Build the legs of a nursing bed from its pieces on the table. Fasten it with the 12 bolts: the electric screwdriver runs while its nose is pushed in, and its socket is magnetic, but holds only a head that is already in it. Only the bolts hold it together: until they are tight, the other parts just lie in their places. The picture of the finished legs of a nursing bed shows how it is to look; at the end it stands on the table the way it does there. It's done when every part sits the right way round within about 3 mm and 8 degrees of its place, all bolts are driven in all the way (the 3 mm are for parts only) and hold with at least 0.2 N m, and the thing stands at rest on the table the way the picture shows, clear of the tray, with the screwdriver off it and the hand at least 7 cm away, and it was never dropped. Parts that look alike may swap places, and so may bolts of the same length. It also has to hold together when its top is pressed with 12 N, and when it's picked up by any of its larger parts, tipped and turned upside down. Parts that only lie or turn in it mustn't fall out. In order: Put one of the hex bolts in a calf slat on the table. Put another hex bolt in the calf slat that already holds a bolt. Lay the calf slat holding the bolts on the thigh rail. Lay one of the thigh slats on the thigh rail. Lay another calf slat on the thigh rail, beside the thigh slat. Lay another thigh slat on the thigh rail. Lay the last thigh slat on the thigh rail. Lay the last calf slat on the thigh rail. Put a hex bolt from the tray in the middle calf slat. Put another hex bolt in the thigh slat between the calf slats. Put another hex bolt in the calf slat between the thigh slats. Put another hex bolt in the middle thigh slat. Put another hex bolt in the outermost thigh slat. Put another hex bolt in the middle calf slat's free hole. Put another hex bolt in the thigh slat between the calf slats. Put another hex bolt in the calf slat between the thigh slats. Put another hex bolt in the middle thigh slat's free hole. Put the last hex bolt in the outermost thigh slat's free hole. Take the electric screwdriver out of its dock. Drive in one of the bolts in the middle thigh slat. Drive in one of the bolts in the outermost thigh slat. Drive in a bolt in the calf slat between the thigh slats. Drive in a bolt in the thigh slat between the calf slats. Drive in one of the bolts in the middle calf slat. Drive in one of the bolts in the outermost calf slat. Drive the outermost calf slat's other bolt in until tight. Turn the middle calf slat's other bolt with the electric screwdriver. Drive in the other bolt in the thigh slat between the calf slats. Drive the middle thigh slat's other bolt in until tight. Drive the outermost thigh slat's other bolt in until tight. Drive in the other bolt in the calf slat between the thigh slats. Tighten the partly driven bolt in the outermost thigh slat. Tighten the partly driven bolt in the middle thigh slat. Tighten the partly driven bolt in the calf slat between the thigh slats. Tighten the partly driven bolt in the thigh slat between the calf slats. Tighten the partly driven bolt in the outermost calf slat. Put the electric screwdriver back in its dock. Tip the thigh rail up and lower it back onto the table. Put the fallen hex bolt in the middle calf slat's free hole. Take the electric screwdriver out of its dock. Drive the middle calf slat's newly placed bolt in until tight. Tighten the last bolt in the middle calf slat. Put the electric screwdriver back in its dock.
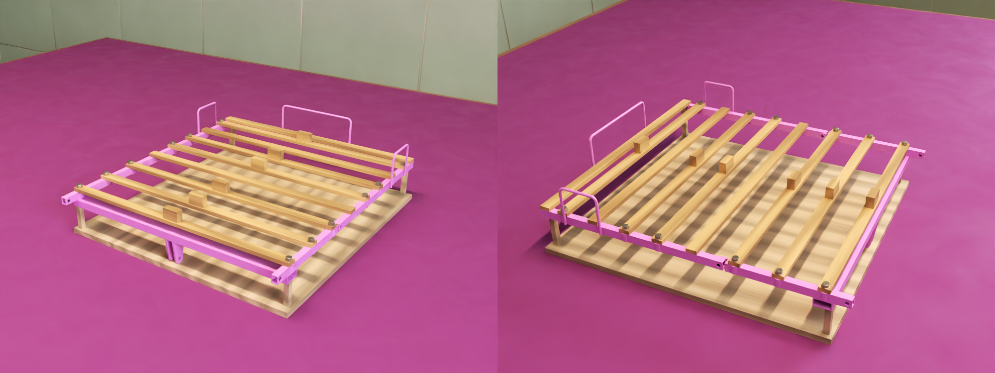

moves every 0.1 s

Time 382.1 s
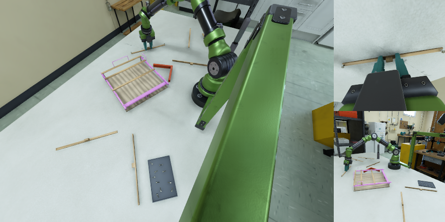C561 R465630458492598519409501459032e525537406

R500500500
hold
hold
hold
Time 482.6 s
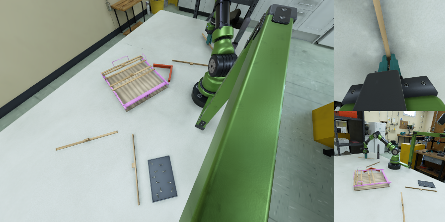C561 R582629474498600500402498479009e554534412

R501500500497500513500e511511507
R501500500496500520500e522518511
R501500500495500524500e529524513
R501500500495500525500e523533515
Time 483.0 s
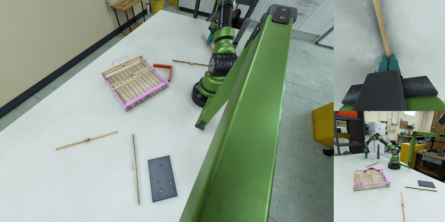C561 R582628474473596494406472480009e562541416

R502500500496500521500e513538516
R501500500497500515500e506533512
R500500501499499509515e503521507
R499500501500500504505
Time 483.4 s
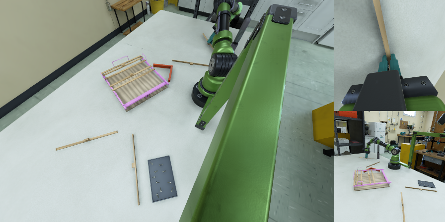C561 R583628474452587490415451482009e566554421

hold
hold
hold
hold
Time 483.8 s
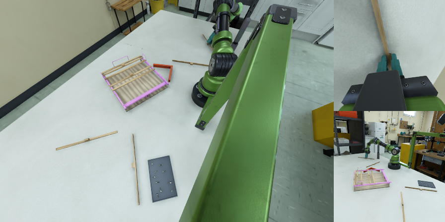C561 R583628474451586490416450482014e566554421

hold
hold
R501500499
Re498503501
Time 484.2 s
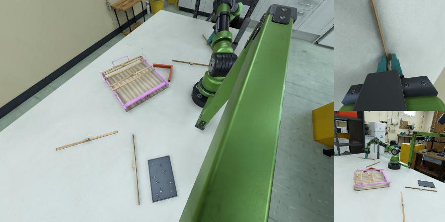C561 R583628474451586490415450482014e566554421

R502500500
R501500501e498506502
R502500501
R502500501
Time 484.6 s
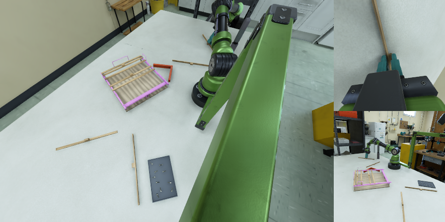C561 R583628474451586490415450482014e565556422

R503500501e500506502
R503500500
R502500500e498506502
R503500500
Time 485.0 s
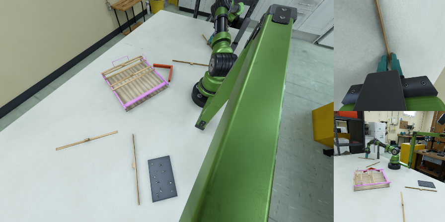C561 R585628474451586490415450482014e565558422

hold
R502500500e499506501
hold
R500500501
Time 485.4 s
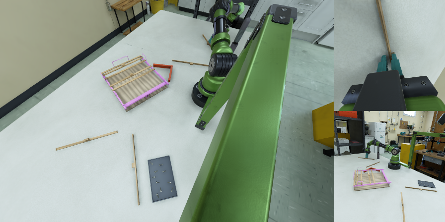C561 R585628474451586490415450482014e564560423

hold
hold
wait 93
R500498500499499500500
R501494499499498499500
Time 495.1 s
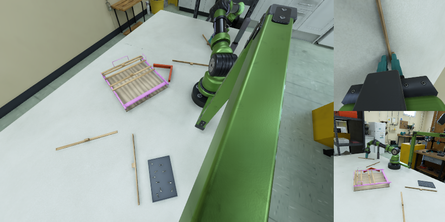C561 R585628475451586489415450482014e565560423

R501491499498495498517e498503501
R500489498496489496500e498508502
R498490496494482493500
R497492495493477490500
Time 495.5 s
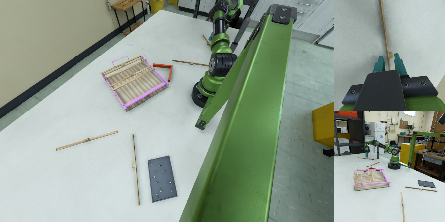C561 R585624473459588478416454471031e564562423

R495494494492474488500
R495496494493474487500
R495496495494474487500
R496496496495473486500
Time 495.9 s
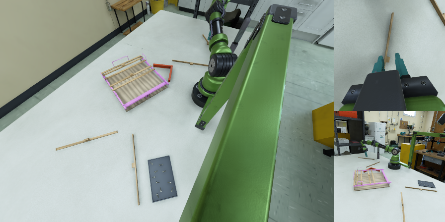C561 R584622471484590460423463448031e559563424

R496497497496472486500
R496497497498472485500
R496496498499472485500
R496496500500473485500
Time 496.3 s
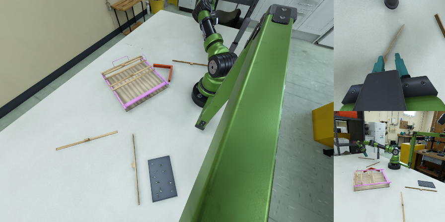C561 R582620470525587458447476419031e541560421

R496497501501474486500
R496498501503474486500
R495497502505473486500
R494497503505473486500
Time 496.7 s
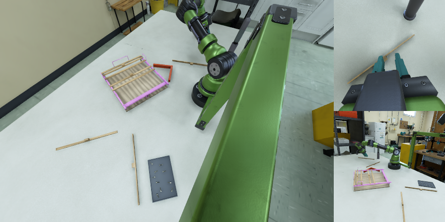C561 R580620470556580478479488403031e520556412

R494498504506474487500
R494501504507475488500
R495505504507478490500
R498510504505484493500
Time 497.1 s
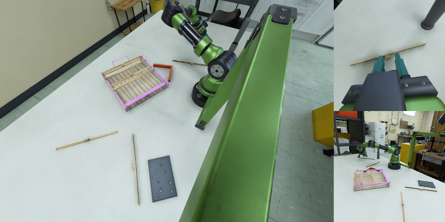C561 R578620472571570508513498401031e505555400

R501513503503491496500
R503512502
R503509501
R502504501
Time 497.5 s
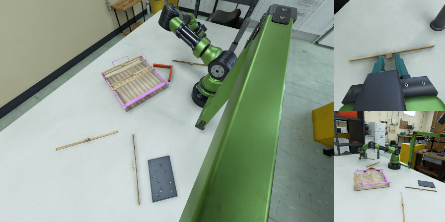C561 R579625472573567516521500402031e503558399

hold
hold
R500500500
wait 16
R501501500500499500500
R503502501
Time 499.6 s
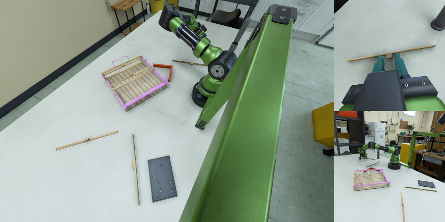C561 R579625473573567516521500402031e503558400

R505504502
R507505502
R507505502
R506505502
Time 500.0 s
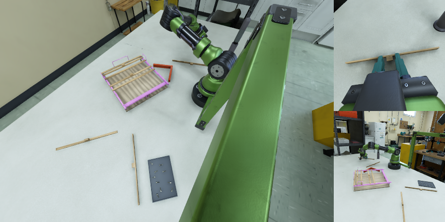C561 R581627473573567516522500402031e504559401

R505504501
hold
R502501500
hold
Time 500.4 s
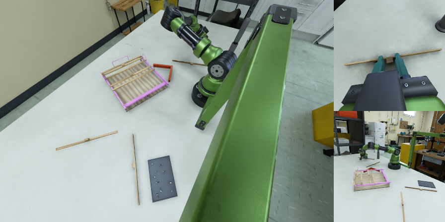C561 R583628474573567516522500402031e505560402

R500500500500500500469
hold
hold
R500500500
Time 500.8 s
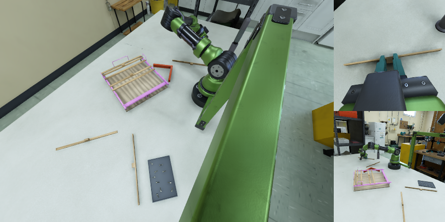C561 R583628474573567516522500402022e505560402

hold
hold
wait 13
R499496500
R497490500500499501500
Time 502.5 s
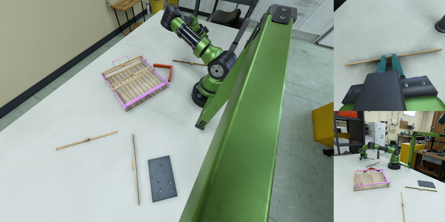C561 R582627474572567516522500402017e505560402

R486483500499496503500
R473478501498493505500
R460478500497490508500
R451481499497487510500
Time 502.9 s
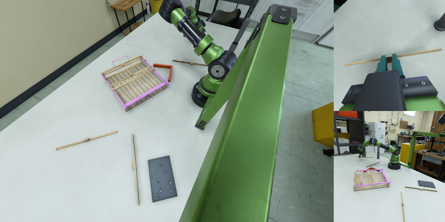C561 R569619474563574522534500406017e504549396

R447484497496485511500
R447485496495485511500
R448486493494485511500
R449487490493485510500
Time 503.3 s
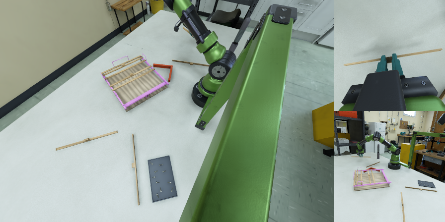C561 R547612471545585529554500416017e505534386

R449488486493485510500
R448489484492485510500
R447491480491484509500
R447492478491483509500
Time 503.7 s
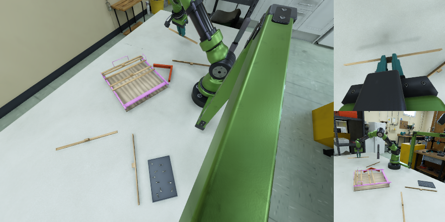C561 R525608463526593526572499431017e510524378

R448493475490483509500
R451493472489484509500
R452494468489483508500
R452495466488483507500e504493490
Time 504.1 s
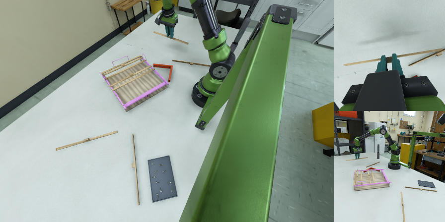C561 R504605451509598516587500451017e514517373

R453495464487483506500
R455495462487483505500
R459495459487483505500
R462495457486482504500
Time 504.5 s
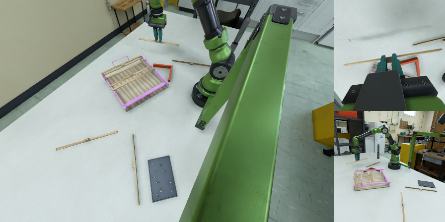C561 R487603436501600501596499472017e515516370

R465495455486482503500
R467496454486482502500
R470497451486482501500
R473499450485482500500
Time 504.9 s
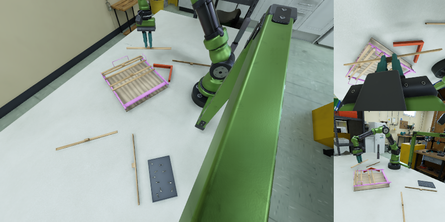C561 R473601417500598480600499498017e514516368

R476500448485482499500
R478500448485482498500
R482502449486483497500
R486504450486483497500
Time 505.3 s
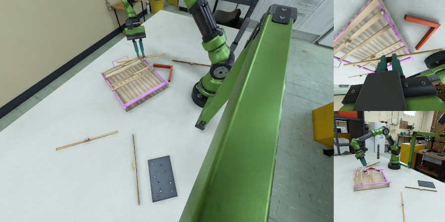C561 R464601395511592461597499525017e510519367

R489505449486482496500
R492507447487482495500
R494510448488483494500
R495513452488483493500
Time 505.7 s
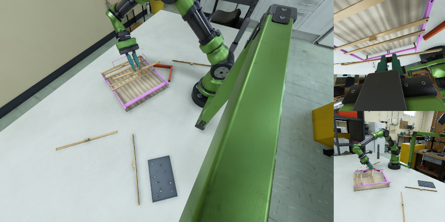C561 R460605370532580449586499552017e504523365

R497518463491487494500
R499521476494492496500e484516494
R500519488497496499500
R500514497
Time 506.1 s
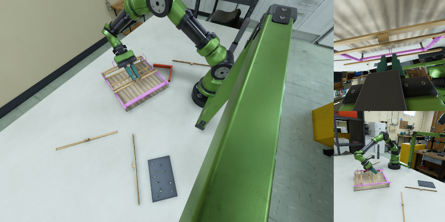C561 R460612361541574447579500561017e497530363

R500508500500500500500
hold
hold
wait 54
R501501500
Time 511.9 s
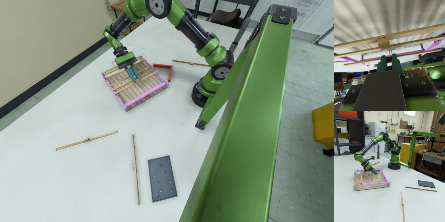C561 R460614361541574447579500561017e497531363

R501502501
R500504501499500500500
R499506500
R500507500499500499500
